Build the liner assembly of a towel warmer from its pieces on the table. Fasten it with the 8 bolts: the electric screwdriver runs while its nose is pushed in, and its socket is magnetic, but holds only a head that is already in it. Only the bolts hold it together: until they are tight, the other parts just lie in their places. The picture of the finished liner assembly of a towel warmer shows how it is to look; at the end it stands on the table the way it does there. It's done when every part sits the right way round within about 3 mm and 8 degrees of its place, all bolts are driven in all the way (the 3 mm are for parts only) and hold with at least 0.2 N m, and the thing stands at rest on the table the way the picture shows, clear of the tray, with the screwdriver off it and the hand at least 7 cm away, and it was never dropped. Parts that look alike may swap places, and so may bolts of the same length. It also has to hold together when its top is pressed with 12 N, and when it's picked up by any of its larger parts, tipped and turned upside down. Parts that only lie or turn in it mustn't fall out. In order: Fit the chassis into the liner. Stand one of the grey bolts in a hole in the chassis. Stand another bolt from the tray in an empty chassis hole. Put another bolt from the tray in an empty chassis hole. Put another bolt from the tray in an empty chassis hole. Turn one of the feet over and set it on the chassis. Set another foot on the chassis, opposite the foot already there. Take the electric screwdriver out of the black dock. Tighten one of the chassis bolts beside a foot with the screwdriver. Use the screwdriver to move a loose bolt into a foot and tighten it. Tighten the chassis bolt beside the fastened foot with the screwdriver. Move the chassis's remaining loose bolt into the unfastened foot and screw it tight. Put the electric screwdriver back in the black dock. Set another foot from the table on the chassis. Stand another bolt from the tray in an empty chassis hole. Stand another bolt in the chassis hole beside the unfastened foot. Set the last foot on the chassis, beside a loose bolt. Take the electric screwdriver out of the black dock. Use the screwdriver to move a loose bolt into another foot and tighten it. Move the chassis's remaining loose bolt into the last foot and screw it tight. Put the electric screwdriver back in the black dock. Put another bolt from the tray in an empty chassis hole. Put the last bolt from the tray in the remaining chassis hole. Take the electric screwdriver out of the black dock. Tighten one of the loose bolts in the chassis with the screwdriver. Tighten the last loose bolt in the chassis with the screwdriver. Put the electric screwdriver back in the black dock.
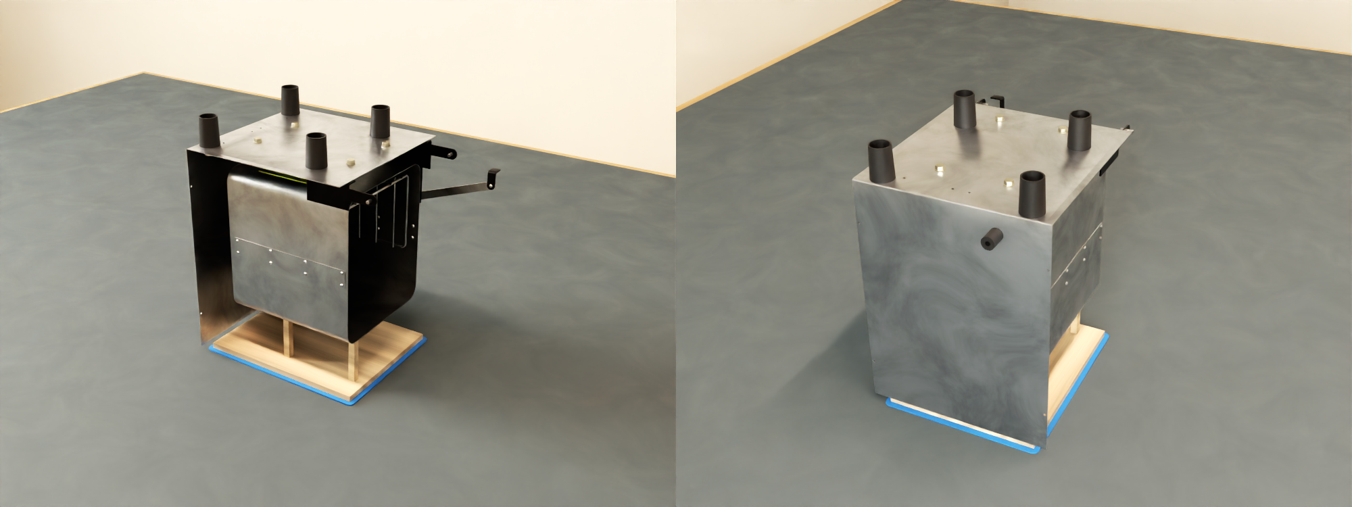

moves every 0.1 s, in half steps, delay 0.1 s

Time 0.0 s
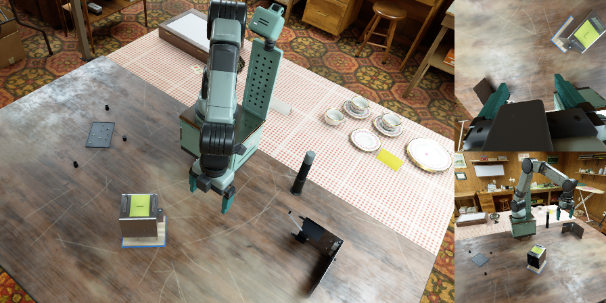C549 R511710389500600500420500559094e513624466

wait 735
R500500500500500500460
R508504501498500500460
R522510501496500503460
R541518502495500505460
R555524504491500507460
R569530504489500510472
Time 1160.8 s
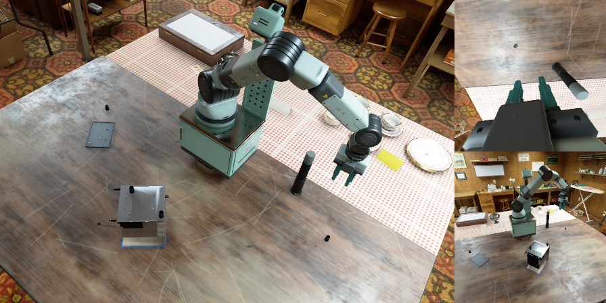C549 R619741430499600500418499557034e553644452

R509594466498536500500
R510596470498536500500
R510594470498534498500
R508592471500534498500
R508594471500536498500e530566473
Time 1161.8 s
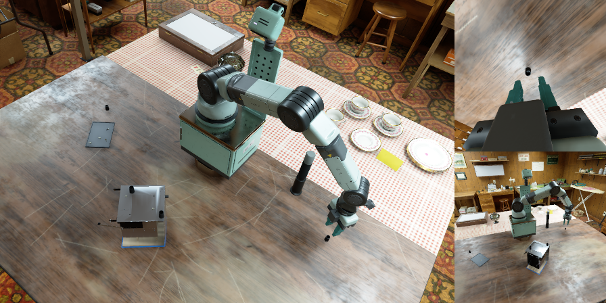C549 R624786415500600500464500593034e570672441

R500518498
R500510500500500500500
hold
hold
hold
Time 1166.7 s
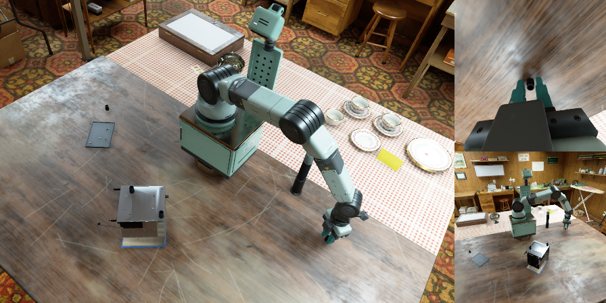C549 R623799414500600500466500594024e573681440

hold
R500500500
hold
hold
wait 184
R500496500
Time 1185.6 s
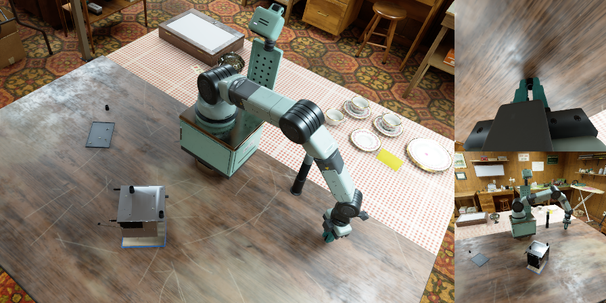C549 R623799414500600500466500594014e573681440

R500484500
R496468501
R490456500500502500500
R479450495500508500500e476458500
R460456492500514500500
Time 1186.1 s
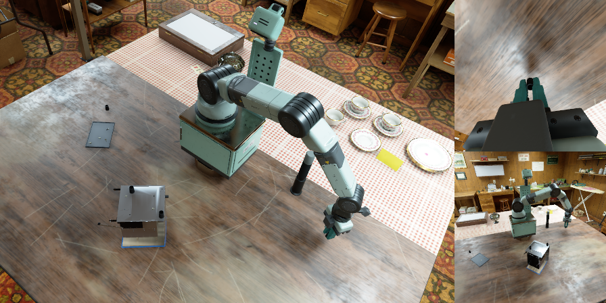C549 R622791414500600500468500595014e571676441

R439462487500520500500
R423464483500526500500
R414464481502528502500
R410464479502530502500
R410464481500530502500
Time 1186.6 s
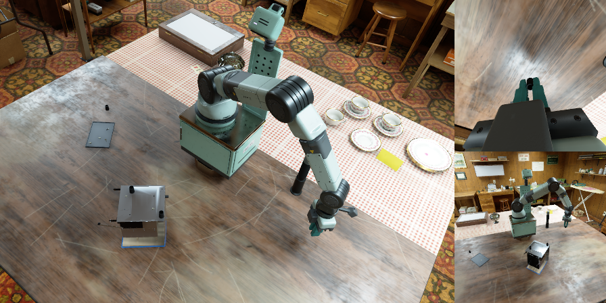C549 R603780409500600500489500599014e559662440

R406462482500532500500
R409464485500532500500e440456505
R405464488500532500500
R408464492500532500500
R406466496500534502500
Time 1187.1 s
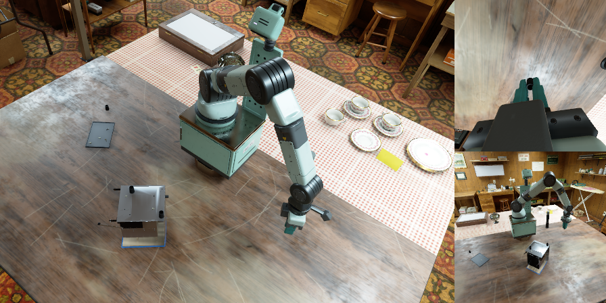C549 R577770405501600500519500598014e544649441

R407468500502534502500
R404466504502534500500
R404468508500534500500
R402468511500536502500
R405470512500536502500e450470530
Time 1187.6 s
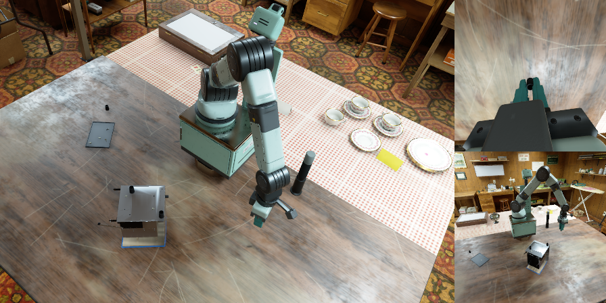C549 R551761405500600500550500586014e529638447

R405472514500536500500
R404472519500538500500
R404472521500538500500
R402472521502538500500
R405474525502536502500
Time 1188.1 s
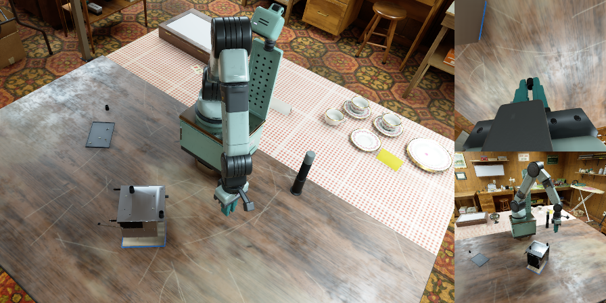C549 R525753409500600500577500564014e517630456

R405476528500538502500
R407480530500540500500
R408482532500540500500
R408484536500540502500
R411484538500540502500
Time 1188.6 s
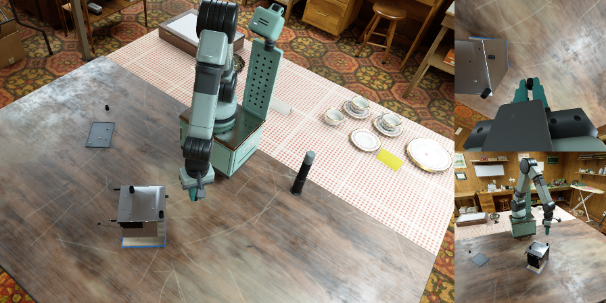C549 R499747417500600500595500531014e508625466

R415486537500540500500
R420488532500538500500
R431494529502532500500
R447502524502524500500
R466516515500516502500
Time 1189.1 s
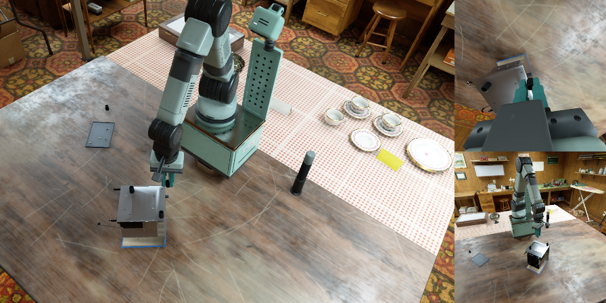C549 R477745426501600500600499497014e502623471

R481526507500508502500e480510487
R492522503
R498512500
hold
hold
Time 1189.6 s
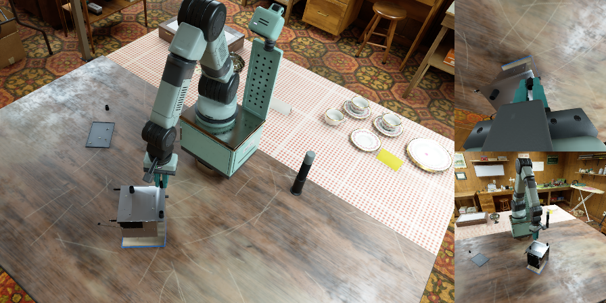C549 R473749427500600500600500492014e498625469

R500500500
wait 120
R500502500
R500508502498500500500
R500514502
R500516502
R500514500
R500510500
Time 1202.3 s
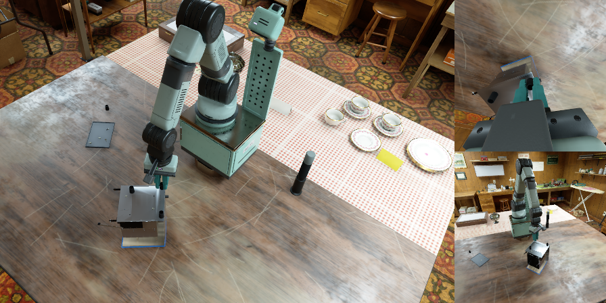C549 R474752428500600500600500492014e497626467

hold
R500502500
hold
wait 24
R500502500500500500514
R500502500500500500512
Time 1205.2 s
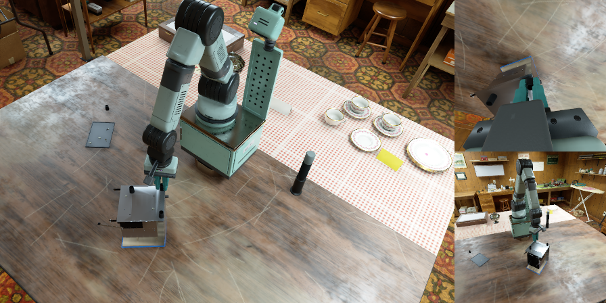C549 R474753428500600500600500492014e496626466

hold
R500500500
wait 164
R500488500
R500474500
R502462500
